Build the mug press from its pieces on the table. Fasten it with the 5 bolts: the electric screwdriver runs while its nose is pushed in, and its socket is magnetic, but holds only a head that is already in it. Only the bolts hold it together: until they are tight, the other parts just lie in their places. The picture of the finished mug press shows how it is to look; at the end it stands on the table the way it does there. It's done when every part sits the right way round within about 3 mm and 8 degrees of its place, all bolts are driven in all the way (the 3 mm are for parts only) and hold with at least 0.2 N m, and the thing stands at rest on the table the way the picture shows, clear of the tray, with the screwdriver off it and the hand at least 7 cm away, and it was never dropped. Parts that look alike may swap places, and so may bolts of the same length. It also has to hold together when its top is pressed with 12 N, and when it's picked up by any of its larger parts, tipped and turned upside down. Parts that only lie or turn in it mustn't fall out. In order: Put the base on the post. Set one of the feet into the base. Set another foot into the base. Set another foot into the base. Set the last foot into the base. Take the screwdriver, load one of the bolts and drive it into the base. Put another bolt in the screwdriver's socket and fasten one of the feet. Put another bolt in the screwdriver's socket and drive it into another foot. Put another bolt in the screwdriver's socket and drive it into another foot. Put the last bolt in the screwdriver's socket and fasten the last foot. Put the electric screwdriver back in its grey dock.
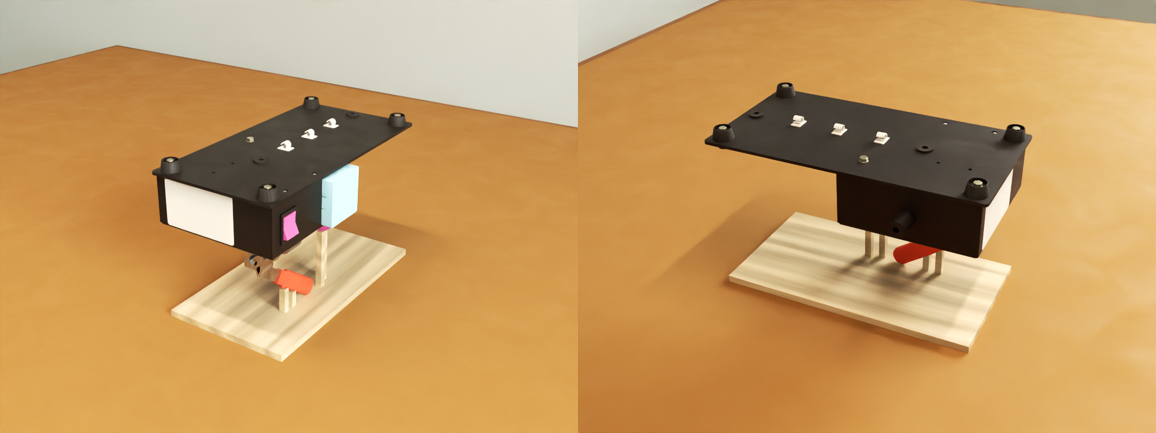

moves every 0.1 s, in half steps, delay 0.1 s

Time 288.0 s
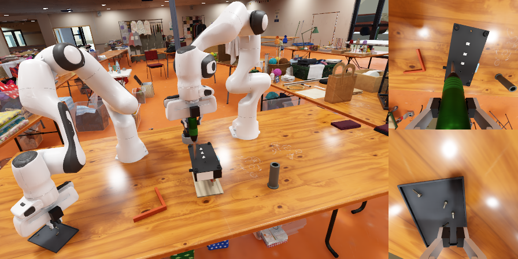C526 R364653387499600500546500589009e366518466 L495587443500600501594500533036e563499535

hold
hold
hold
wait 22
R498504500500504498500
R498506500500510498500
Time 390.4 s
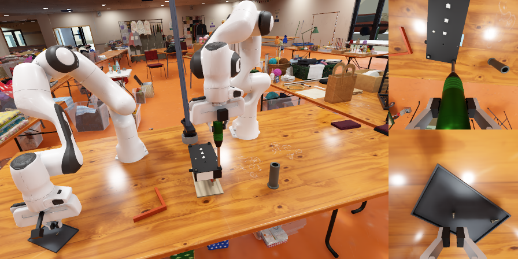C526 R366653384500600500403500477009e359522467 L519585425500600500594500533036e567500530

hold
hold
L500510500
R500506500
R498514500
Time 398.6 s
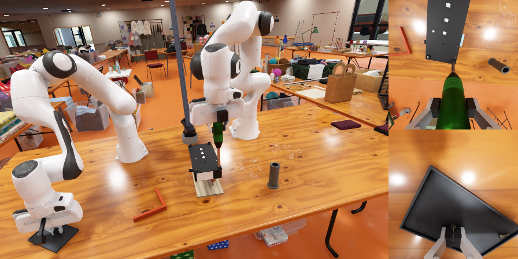C526 R366660383500600501403500477001e357526463 L519586425500600500594500533036e567500529

hold
hold
hold
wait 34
R500498500 L500508502
R500492500 L500504502
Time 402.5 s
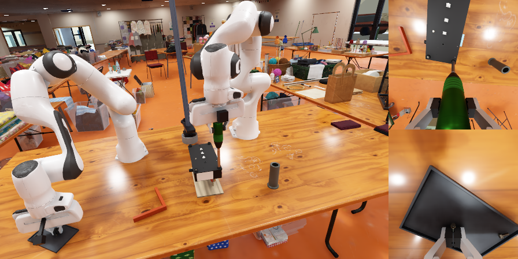C526 R366660383500600501403500477001e357526463 L519586425500600500594500533036e567500529

R502484500502508500500 L500496502
R502476502506518499500 L500488500
R505474505512532498500 L500476500
R509474507518544497500 L500460500
R515476508522554499500 L500454500
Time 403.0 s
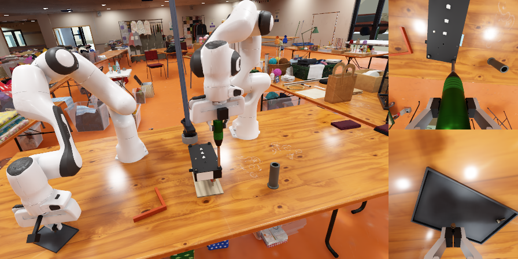C526 R366655384502600507400502495001e359523465 L519582425500600500594500533036e567500530

R520474509524558500500 L500466500
R526476514524558500500 L500480500
R531478518525558502500 L500490500
R533478519527558504500
R537480521527556506500
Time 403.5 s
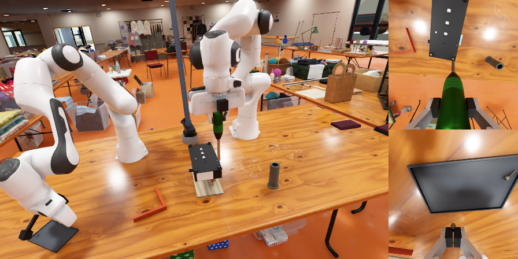C526 R373648388510596525413496549001e365520464 L519576425500600500594500533036e567499532

R542482524529556508500
R546480525529556508500
R551480527530556510500
R553482530530556512500
R557484532530554512500
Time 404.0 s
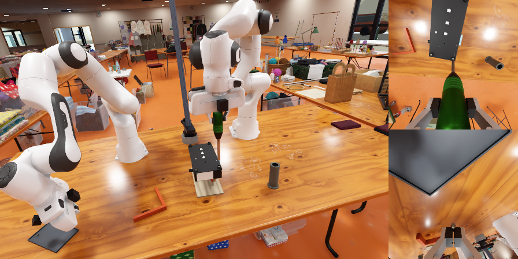C526 R385643395520588542451472583001e371518463 L519577425500600500594500533036e567499532

R560484534532554511500
R562484533532552513500
R564484535534552513500
R566486535535550515500
R568488536537550515500
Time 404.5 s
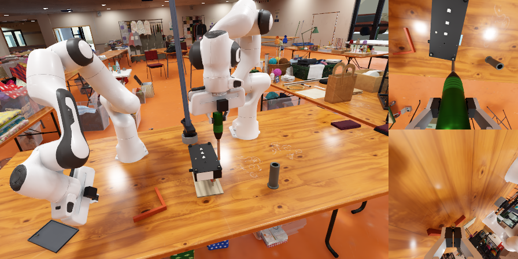C526 R401639404534577554501443582001e377515463 L519576425500600500594500533036e567499532

R570488536537550515500
R568488536537550515500
R568488536539548516500
R570490536541546516500
R572490536541546516500
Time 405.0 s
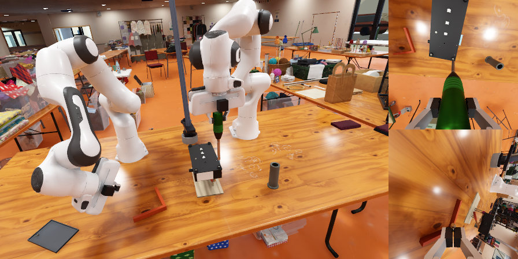C526 R420635414549564559543423547001e382514463 L519577425500600500594500533036e567499532

R570490536541546516500e509496503
R568492534543544516500
R568494534544544514500
R568494532544542514500
R563494531545542516500
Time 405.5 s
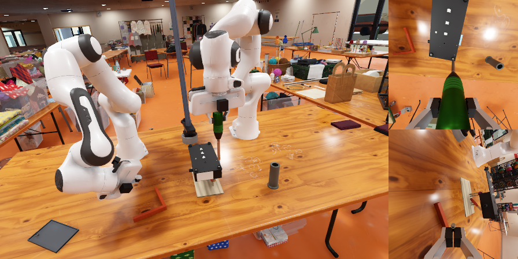C526 R439633423565548559564424491001e385513463 L519577425500600500594500533036e567499532

R561494529547540515500
R559494528548538513500
R554496526550538511500
R552496525552538508500
R546496521552536508500
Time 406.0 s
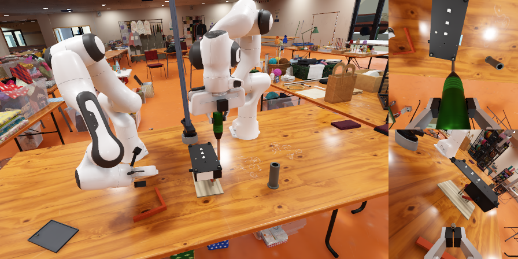C526 R455632431580532551560450437001e388513462 L519576425500600500594500533036e567499532

R541496518553534506500
R535498515551532504500
R528500514549528503500
R520500509539522502500
R513500506527514502500
